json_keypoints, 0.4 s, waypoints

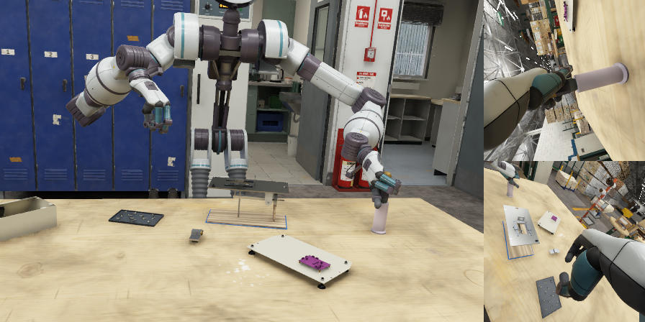R 599 -306 275, 0 0 -100, 87 50 0, 16, tips 24 33 133, 25 83 135, 9 54 93. L 794 464 141, 57 72 -39, -80 60 -6, 0, tips 84 -118 98, 31 -67 108, 7 -58 90. Base. Camera 1966 -313 532, -95 20 -24, 19 98 6
{"right": {"points": [598.5, -306.2, 395.2, 583.4, -314.9, 275.2, 614.3, -297.3, 275.3], "thumb": [24.3, 32.9, 133.4], "index": [25.5, 83.4, 135.5], "middle": [8.5, 54.3, 93.0]}, "left": {"points": [725.8, 377.5, 187.9, 786.3, 470.2, 140.6, 802.3, 458.2, 141.7], "thumb": [84.5, -118.1, 97.5], "index": [31.5, -67.2, 107.7], "middle": [7.1, -58.0, 90.1]}, "base": [0.0, 0.0, 0.000]}

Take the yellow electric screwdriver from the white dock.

{"right": {"points": [599.2, -306.1, 394.7, 584.1, -314.8, 274.6, 614.8, -297.3, 274.7], "thumb": [24.1, 33.2, 133.7], "index": [25.6, 83.3, 135.6], "middle": [8.5, 54.4, 92.6]}, "left": {"points": [732.2, 377.7, 185.9, 791.6, 470.9, 138.1, 807.7, 459.1, 139.3], "thumb": [83.5, -118.0, 98.4], "index": [31.8, -64.0, 103.1], "middle": [7.1, -57.5, 85.6]}, "base": [0.1, 0.0, 0.000]}
